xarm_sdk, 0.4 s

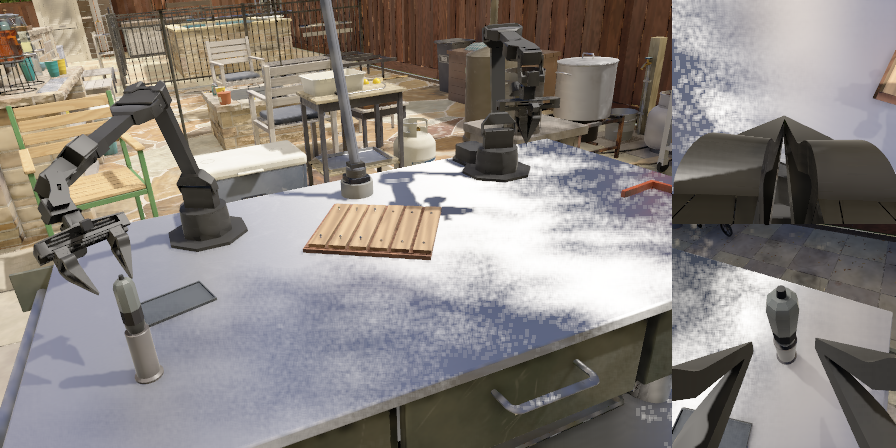R 562 -667 171, 63 33 -71, 46 -89 0, 56. L 327 352 188, 8 -4 -100, -41 -91 0, 0. Camera 1384 -551 574, -86 29 -41, 35 93 -8
right.set_servo_cartesian([562.0, -667.0, 171.4, -179.8, -45.1, 27.4])
right.set_gripper_position(726)
left.set_servo_cartesian([327.4, 352.0, 188.0, 179.8, -5.1, -24.4])
left.set_gripper_position(0)

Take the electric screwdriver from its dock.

right.set_servo_cartesian([573.2, -662.6, 161.6, -179.9, -45.0, 27.9])
left.set_servo_cartesian([327.3, 351.9, 187.8, 179.8, -5.1, -24.5])
